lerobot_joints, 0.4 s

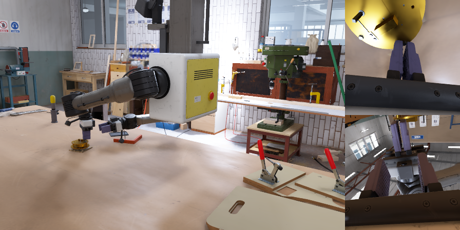R joints 42 31 -66 88 131 -13 98, 575 -22 97, 45 88 -14, -89 46 0, 46. L joints 72 13 -90 62 76 -79 -66, 617 58 58, 0 0 -100, 89 -45 0, 5. Torso joints 318. Base. Camera -716 1106 557, 56 -80 -22, -81 -58 1
{"right_j1.pos": 41.8, "right_j2.pos": 31.5, "right_j3.pos": -66.1, "right_j4.pos": 88.3, "right_j5.pos": 130.5, "right_j6.pos": -12.7, "right_j7.pos": 98.3, "right_grip.pos": 48, "left_j1.pos": 72.1, "left_j2.pos": 12.8, "left_j3.pos": -89.7, "left_j4.pos": 62.5, "left_j5.pos": 76.4, "left_j6.pos": -78.8, "left_j7.pos": -65.6, "left_grip.pos": 5, "t1.pos": 317.6, "forward.pos": 0.0, "left.pos": 0.0, "turn_left.pos": 0.0}

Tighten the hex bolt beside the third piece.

{"right_j1.pos": 41.8, "right_j2.pos": 31.5, "right_j3.pos": -66.0, "right_j4.pos": 88.3, "right_j5.pos": 130.5, "right_j6.pos": -12.8, "right_j7.pos": 98.3, "right_grip.pos": 48, "left_j1.pos": 72.2, "left_j2.pos": 12.7, "left_j3.pos": -89.7, "left_j4.pos": 62.5, "left_j5.pos": 76.4, "left_j6.pos": -78.8, "left_j7.pos": -65.6, "left_grip.pos": 7, "t1.pos": 317.6, "forward.pos": 0.0, "left.pos": 0.0, "turn_left.pos": 0.0}
